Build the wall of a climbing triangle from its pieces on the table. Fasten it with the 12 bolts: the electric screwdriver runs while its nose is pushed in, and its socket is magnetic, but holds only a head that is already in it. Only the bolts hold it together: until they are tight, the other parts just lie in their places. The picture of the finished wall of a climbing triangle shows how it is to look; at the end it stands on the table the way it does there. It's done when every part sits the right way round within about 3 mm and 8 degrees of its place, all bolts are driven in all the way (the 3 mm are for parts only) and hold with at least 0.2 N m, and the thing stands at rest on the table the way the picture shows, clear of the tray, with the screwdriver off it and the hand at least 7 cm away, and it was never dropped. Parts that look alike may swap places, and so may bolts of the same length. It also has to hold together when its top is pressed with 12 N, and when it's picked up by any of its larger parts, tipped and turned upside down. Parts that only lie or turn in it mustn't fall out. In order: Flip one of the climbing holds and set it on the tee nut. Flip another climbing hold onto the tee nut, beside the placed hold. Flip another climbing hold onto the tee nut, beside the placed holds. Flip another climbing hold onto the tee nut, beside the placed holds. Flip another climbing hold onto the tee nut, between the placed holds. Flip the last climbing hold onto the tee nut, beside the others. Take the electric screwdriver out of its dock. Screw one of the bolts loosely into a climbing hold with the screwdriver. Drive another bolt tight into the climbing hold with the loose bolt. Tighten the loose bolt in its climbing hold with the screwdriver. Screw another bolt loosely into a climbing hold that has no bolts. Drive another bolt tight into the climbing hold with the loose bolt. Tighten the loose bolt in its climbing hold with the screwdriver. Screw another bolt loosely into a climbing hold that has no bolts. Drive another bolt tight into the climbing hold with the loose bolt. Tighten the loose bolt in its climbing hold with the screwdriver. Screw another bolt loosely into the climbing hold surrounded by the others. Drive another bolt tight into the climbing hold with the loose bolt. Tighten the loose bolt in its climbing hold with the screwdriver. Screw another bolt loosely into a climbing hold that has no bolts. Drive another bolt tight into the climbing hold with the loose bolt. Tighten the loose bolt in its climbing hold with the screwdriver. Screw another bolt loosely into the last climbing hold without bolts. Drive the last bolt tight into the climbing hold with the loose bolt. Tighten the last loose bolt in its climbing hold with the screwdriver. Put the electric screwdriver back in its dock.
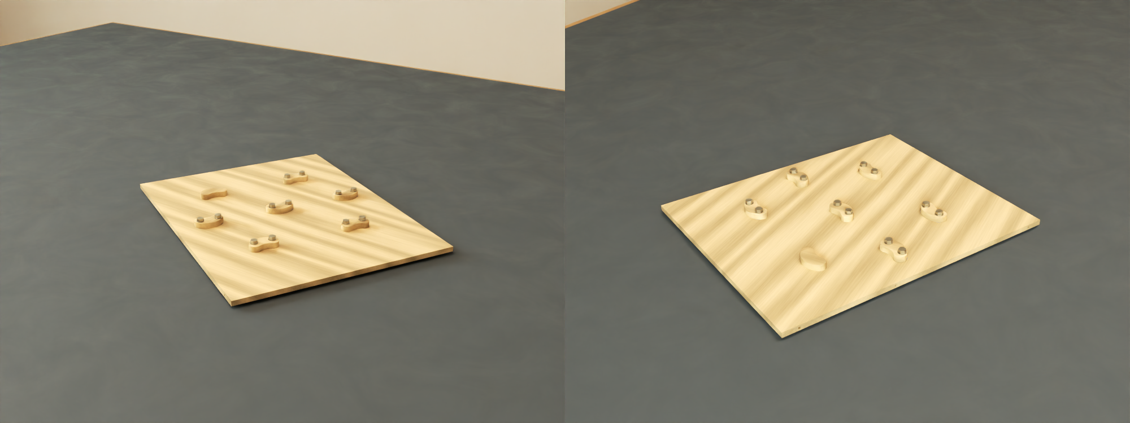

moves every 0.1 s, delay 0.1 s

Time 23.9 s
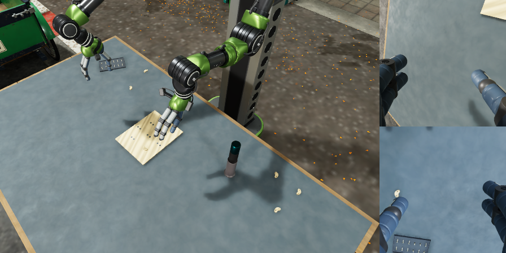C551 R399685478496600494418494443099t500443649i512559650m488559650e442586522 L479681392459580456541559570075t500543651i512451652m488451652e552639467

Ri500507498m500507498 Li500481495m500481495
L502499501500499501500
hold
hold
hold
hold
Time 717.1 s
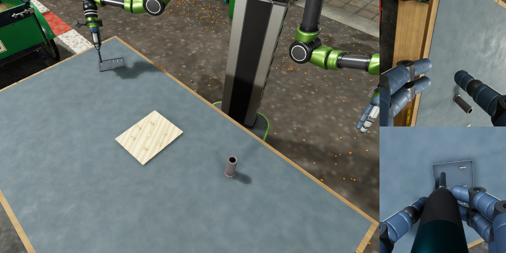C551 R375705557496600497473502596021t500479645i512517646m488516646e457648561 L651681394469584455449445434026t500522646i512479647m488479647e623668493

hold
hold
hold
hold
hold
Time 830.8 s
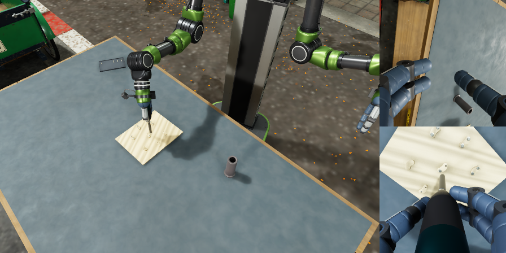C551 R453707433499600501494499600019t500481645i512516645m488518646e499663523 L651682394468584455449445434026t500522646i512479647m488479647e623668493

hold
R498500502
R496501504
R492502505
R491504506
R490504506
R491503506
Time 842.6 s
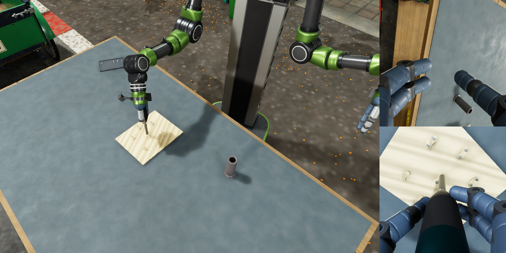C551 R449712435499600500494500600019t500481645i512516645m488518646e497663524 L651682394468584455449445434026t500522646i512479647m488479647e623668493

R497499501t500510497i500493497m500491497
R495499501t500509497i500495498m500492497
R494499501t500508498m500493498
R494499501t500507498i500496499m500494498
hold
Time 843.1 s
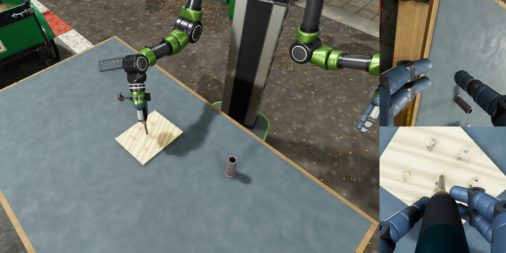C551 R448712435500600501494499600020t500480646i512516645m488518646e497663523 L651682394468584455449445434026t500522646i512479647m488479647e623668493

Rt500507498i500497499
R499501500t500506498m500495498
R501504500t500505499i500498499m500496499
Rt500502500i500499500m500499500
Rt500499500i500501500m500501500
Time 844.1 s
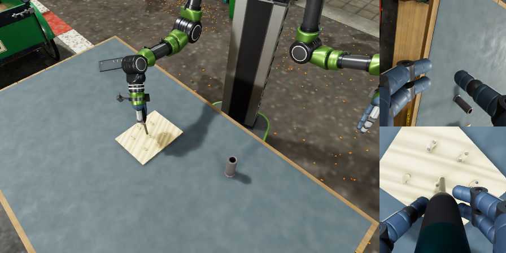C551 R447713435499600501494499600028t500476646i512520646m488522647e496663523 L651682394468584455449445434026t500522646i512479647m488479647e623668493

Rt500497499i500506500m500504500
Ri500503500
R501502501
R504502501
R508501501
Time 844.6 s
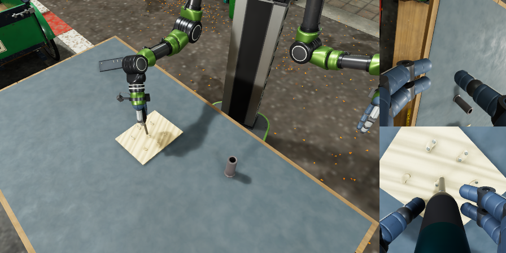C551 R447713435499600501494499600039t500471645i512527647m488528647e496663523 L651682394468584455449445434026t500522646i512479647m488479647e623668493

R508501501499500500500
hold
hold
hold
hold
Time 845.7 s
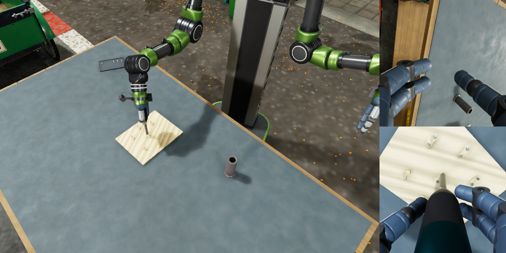C551 R449713434499600500494500600029t500476645i512521647m488522647e497663524 L651682394468584455449445434026t500522646i512479647m488479647e623668493

Rt500499500i500499500m500495500
Rt500500501i500499500m500499500
Rt500509497i500492497m500494497
Rt500519493i500486495m500488495
Rt500524489i500481492m500483493
Rt500523490i500482493
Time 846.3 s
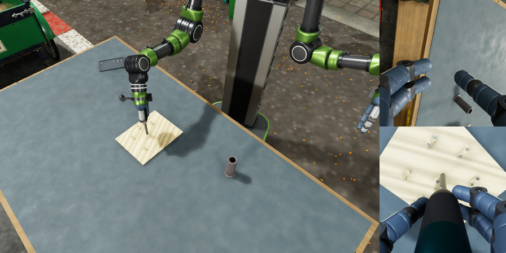C551 R449713434499600500494500600023t500478645i512519646m488518646e497663524 L651682394468584455449445434026t500522646i512479647m488479647e623668493

Ri500482493m500483494
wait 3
R500503502
R500506502
R500508502
Rt500522491
hold
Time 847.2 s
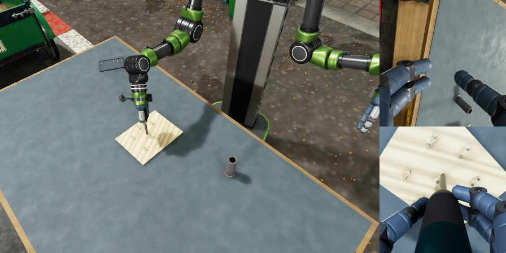C551 R449713434499600500494500600023t500478645i512518646m488517646e497663524 L651682394468584455449445434026t500522646i512479647m488479647e623668493

R501505502
hold
R501505502
R501506502
hold
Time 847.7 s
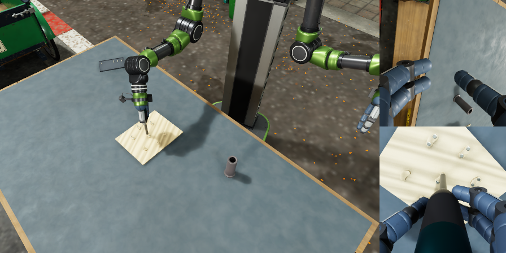C551 R449714434499600500494500600022t500478645i512518646m488517646e497663524 L651682394468584455449445434026t500522646i512479647m488479647e623668493

hold
hold
R500506502
hold
R500507502
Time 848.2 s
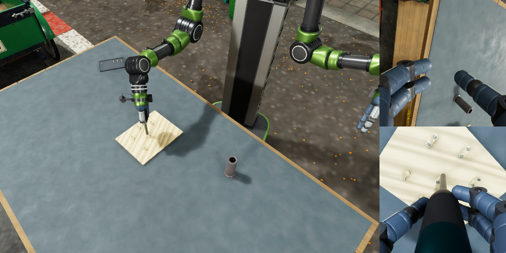C551 R449714434499600500494500600022t500478645i512518646m488517646e497663524 L652682394468584455449445434026t500522646i512479647m488479647e623668493

hold
hold
hold
hold
hold
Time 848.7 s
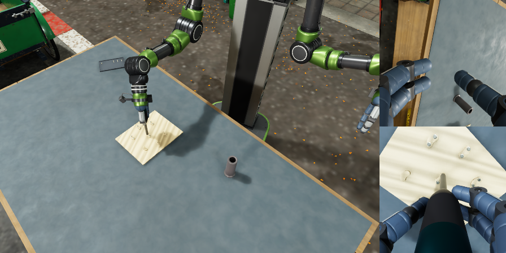C551 R449714434499600500494500600022t500479645i512519646m488517646e497663523 L652682394468584455449445434026t500522646i512479647m488479647e623668493

Rm500483493
hold
hold
hold
hold
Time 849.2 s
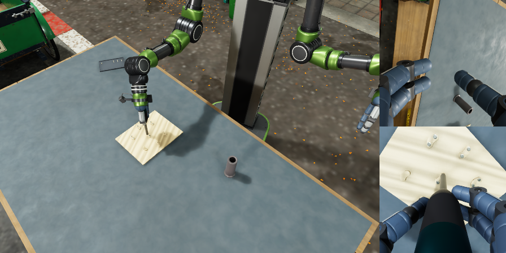C551 R449714434499600500494500600022t500479645i512518646m488517646e497663523 L652682394468584455449445434026t500522646i512479647m488479647e623668493

hold
hold
hold
hold
hold
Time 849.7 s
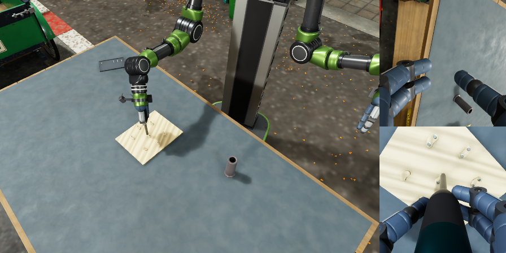C551 R449714434499600500494500600022t500479645i512518646m488517646e497663523 L652682394468584455449445434026t500522646i512479647m488479647e623668493

hold
hold
hold
hold
hold
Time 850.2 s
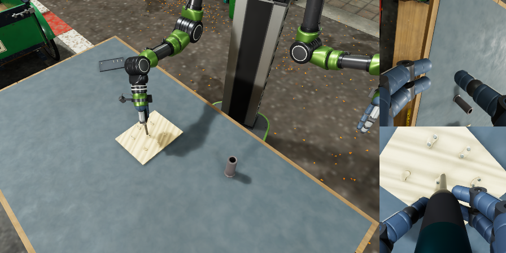C551 R449714434499600500494500600022t500479645i512518646m488517646e497663523 L652682394468584455449445434026t500522646i512479647m488479647e623668493

hold
hold
hold
hold
hold
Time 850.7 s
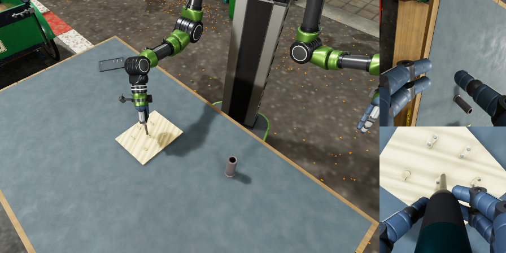C551 R449714434499600500494500600022t500479645i512518646m488517646e497663523 L652682394468584455449445434026t500522646i512479647m488479647e623668493

hold
hold
hold
hold
hold
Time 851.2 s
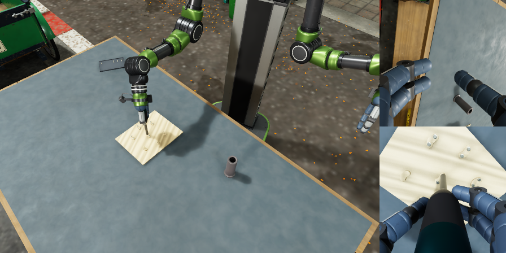C551 R449714434499600500494500600022t500479645i512518646m488517646e497663523 L652682394468584455449445434026t500522646i512479647m488479647e623668493

hold
R501503502
R504501502500500503500
R513500504497500511500
R523502507495500520500
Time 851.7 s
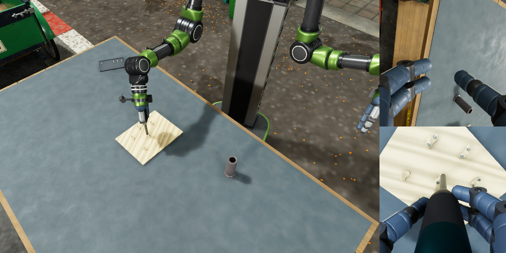C551 R449714434499600500494500600022t500479645i512518646m488517646e498663524 L651682394468584455449445434026t500522646i512479647m488479647e623668493

R531505510493500528500
R534507512492500531500
R531506511492500529500
R525503509493499524500
R516496506496499516500
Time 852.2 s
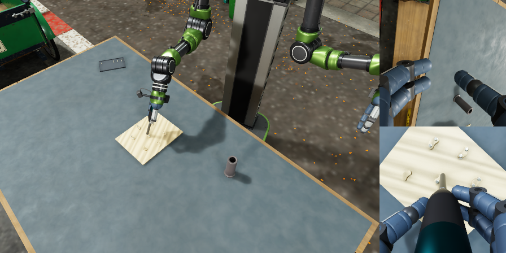C551 R458715437466594493493505600022t500478645i512518646m488517646e510668538 L652682394468584455449445434026t500522646i512479647m488479647e623668493

R507489502498500506500
R496485497501500493500
R486485491504500481500
R476486487507500471500
R471489485509500466500
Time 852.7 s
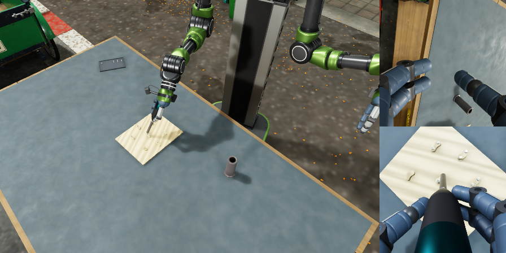C551 R461712437461592491493507599022t500478645i512518646m488517646e512669540 L651681394468584455449445434026t500522646i512479647m488479647e623668493

R473491486508500469500
R479495490506499476500
R488499495503499485500
R494502499
R498504500
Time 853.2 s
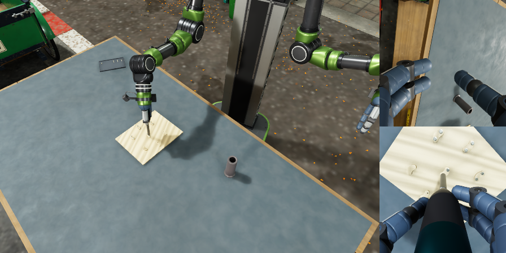C551 R452711432497600500493500600022t500478645i512518646m488517646e499663523 L651682393468584455449445433026t500522646i512479647m488479647e623668493

R499505501
R500505500
R500506501
R500507501
R500508501
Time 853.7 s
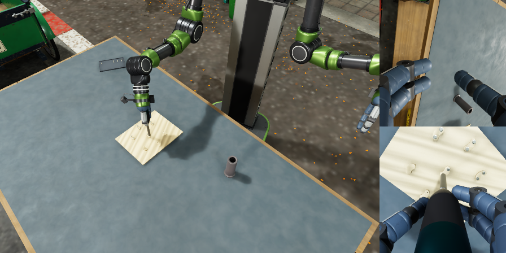C551 R452712432500600500493500600022t500479645i512518646m488517646e498663522 L651682394468584455449445434026t500522646i512479647m488479647e623668493

hold
R500507502
hold
R500505502
hold
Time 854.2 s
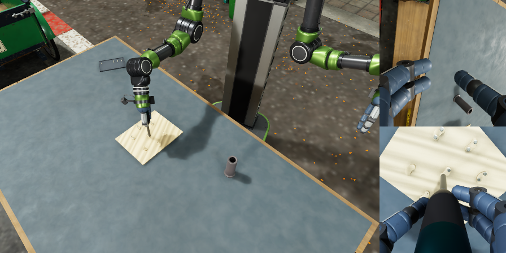C551 R452713431500600500493500600022t500479645i512518646m488517646e498663522 L651682394468584455449445434026t500522646i512479647m488479647e623668493

hold
hold
R500505502
hold
R501505502
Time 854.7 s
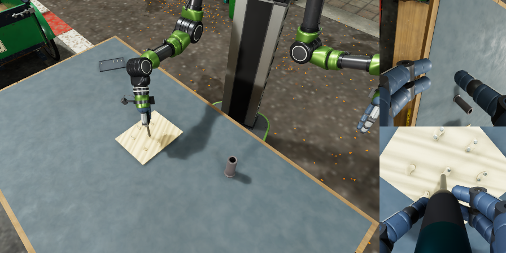C551 R452714431500600500493500600022t500479645i512518646m488517646e498663522 L652682394468584455449445434026t500522646i512479647m488479647e623668493

R501505502
hold
hold
R500505502
hold
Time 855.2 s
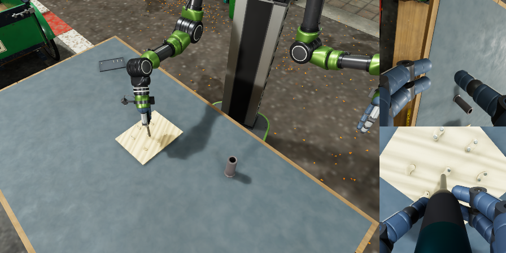C551 R452714431500600500493500600022t500479645i512518646m488517646e498663522 L651682394468584455449445434026t500522646i512479647m488479647e623668493

R500505502
R500505502
hold
R500505502
hold
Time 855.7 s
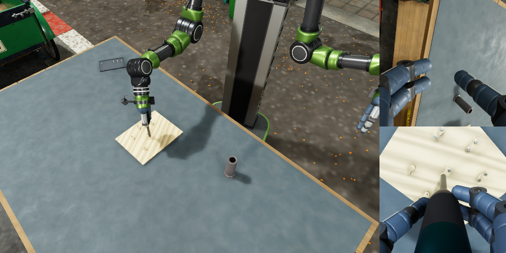C551 R452714431500600500493500600022t500479645i512518646m488517646e498663522 L652682394468584455449445434026t500522646i512479647m488479647e623668493

R500506502
R501506502i500483494
hold
hold
hold
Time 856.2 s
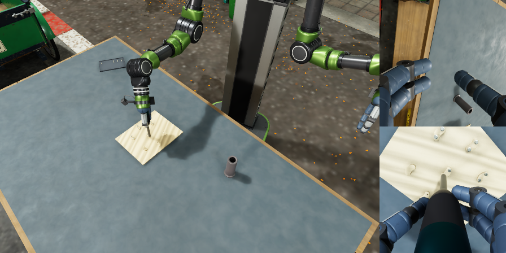C551 R452714431499600500493500600022t500479645i512518646m488518646e498663522 L652682394468584455449445434026t500522646i512479647m488479647e623668493

hold
hold
hold
hold
hold
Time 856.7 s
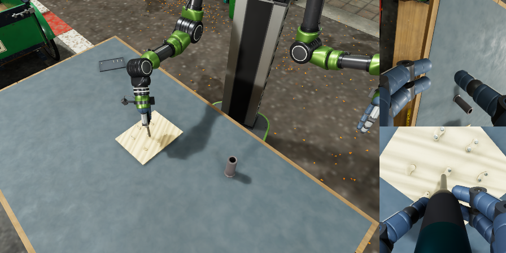C551 R452714431499600500493500600022t500479645i512518646m488518646e498663522 L652682394468584455449445434026t500522646i512479647m488479647e623668493

hold
hold
hold
hold
hold
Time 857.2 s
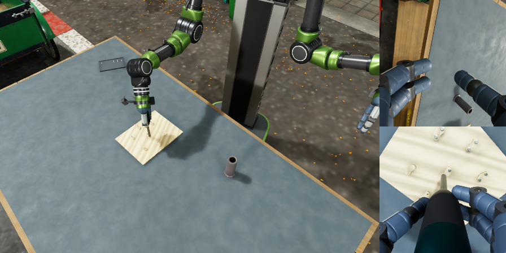C551 R452714431499600500493500600022t500479645i512518646m488518646e498663522 L652682394468584455449445434026t500522646i512479647m488479647e623668493

hold
hold
hold
hold
hold
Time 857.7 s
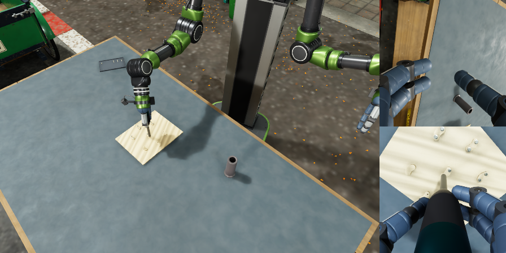C551 R452714431499600500493500600022t500479645i512518646m488518646e498663522 L652682394468584455449445434026t500522646i512479647m488479647e623668493

hold
hold
hold
hold
hold
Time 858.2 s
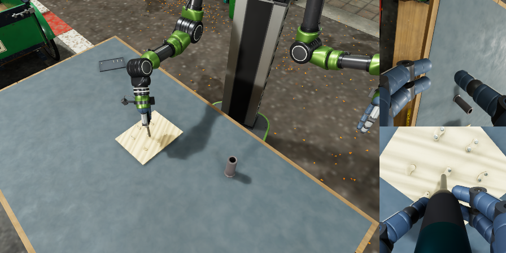C551 R452714431499600500493500600022t500479645i512518646m488518646e498663522 L652682394468584455449445434026t500522646i512479647m488479647e623668493

hold
hold
hold
hold
hold
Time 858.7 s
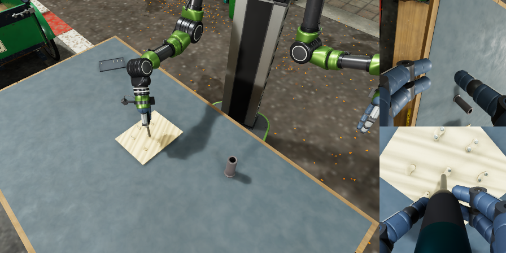C551 R452714431499600500493500600022t500479645i512518646m488518646e498663522 L652682394468584455449445434026t500522646i512479647m488479647e623668493

Rt500521491
hold
hold
hold
hold
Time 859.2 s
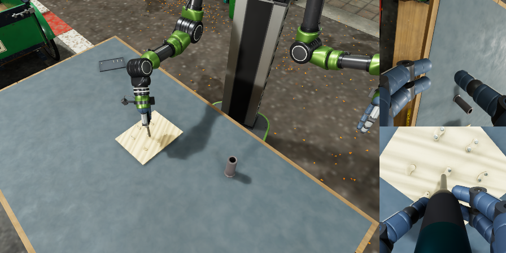C551 R452714431499600500493500600022t500479644i512518646m488518646e498663522 L652682394468584455449445434026t500522646i512479647m488479647e623668493

hold
hold
hold
hold
hold
